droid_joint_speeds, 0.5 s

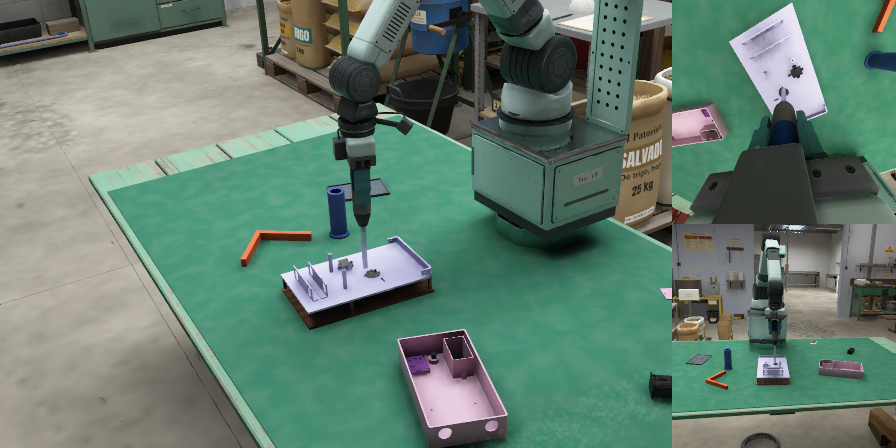R joints -8 31 -5 111 4 38 20, 450 4 220, 1 0 -100, -34 -94 -1, 35. Camera 1069 1182 854, -38 -80 -46, -88 46 -8

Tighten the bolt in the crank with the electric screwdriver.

[-0.03, 0.04, -0.02, -0.06, -0.02, 0.08, 0.03, 1.00]
